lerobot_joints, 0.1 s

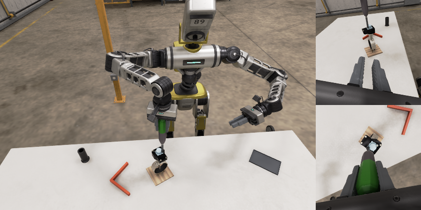R joints 116 37 -107 84 -70 92 60, 495 -198 361, 1 -1 -100, -26 -97 1, 30. L joints 32 65 -39 112 -54 48 -86, 424 144 284, 20 -92 -35, -93 -7 -36, 16. Torso joints 457. Base. Camera 1019 -227 944, -76 2 -65, 5 100 -3
{"right_j1.pos": 116.2, "right_j2.pos": 36.7, "right_j3.pos": -107.2, "right_j4.pos": 84.0, "right_j5.pos": -69.6, "right_j6.pos": 91.5, "right_j7.pos": 59.7, "right_grip.pos": 28, "left_j1.pos": 32.3, "left_j2.pos": 64.6, "left_j3.pos": -38.7, "left_j4.pos": 111.6, "left_j5.pos": -54.0, "left_j6.pos": 48.1, "left_j7.pos": -85.9, "left_grip.pos": 15, "t1.pos": 456.6, "forward.pos": 0.0, "left.pos": 0.0, "turn_left.pos": 0.0}

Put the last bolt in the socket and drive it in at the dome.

{"right_j1.pos": 115.9, "right_j2.pos": 36.9, "right_j3.pos": -107.3, "right_j4.pos": 84.2, "right_j5.pos": -69.6, "right_j6.pos": 91.1, "right_j7.pos": 59.7, "right_grip.pos": 1, "left_j1.pos": 32.4, "left_j2.pos": 64.5, "left_j3.pos": -38.8, "left_j4.pos": 111.5, "left_j5.pos": -54.1, "left_j6.pos": 48.2, "left_j7.pos": -85.9, "left_grip.pos": 15, "t1.pos": 456.4, "forward.pos": 0.0, "left.pos": 0.0, "turn_left.pos": 0.0}
